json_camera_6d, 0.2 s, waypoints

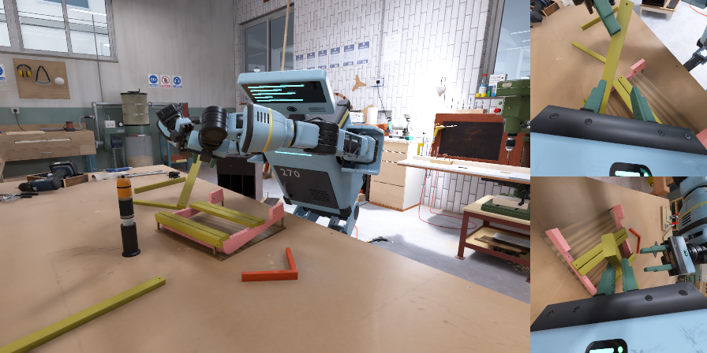R -244 -90 1076, 61 70 -38, 34 -66 -67, 12. L -194 -48 955, -31 42 85, 94 25 22, 44. Base. Camera 1153, 0 -98 -22
{"right": {"position": [-0.244, -0.090, 1.076], "rotation": [0.714, -0.281, 0.641, 0.341, -0.661, -0.669], "gripper": 0.012}, "left": {"position": [-0.194, -0.048, 0.955], "rotation": [0.121, -0.872, 0.474, 0.944, 0.249, 0.217], "gripper": 0.044}, "base": [0.000, 0.000, 0.000]}

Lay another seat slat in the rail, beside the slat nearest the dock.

{"right": {"position": [-0.231, -0.088, 1.073], "rotation": [0.689, -0.293, 0.663, 0.330, -0.687, -0.647], "gripper": 0.001}, "left": {"position": [-0.205, -0.045, 0.966], "rotation": [0.138, -0.871, 0.472, 0.943, 0.261, 0.206], "gripper": 0.044}, "base": [0.000, 0.000, 0.000]}
